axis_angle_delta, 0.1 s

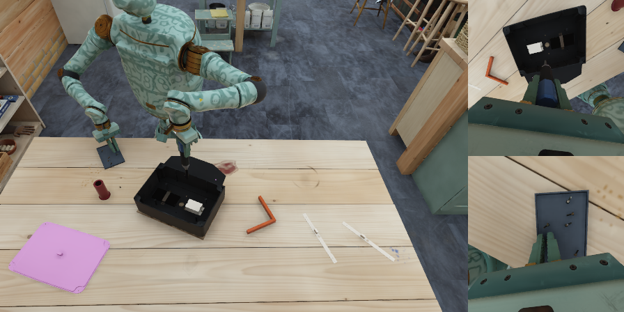R 377 -66 18, 11 30 -95, 94 -33 1, 8. L 420 400 317, 0 -1 -100, -34 -94 1, 27. Base. Camera 946 849 1083, -59 -28 -76, -48 88 4

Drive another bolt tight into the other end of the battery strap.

right position: 0.0 -0.1 -0.1; gripper: 0.5
left position: 0.0 0.0 0.1; gripper: 0.0
base: 0.0 0.0 0.0
